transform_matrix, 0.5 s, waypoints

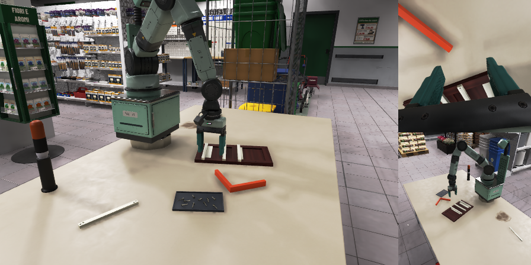R 377 -158 87, 0 0 -100, -100 -7 0, 71. Camera 700 -980 450, -39 86 -32, 91 41 0
matrix: 0.069 -0.998 0.004 0.377 -0.998 -0.069 -0.002 -0.158 0.002 -0.004 -1.000 0.087; gripper: 0.071

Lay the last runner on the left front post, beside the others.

matrix: -0.387 -0.922 0.002 0.272 -0.922 0.387 0.002 -0.330 -0.003 -0.001 -1.000 0.099
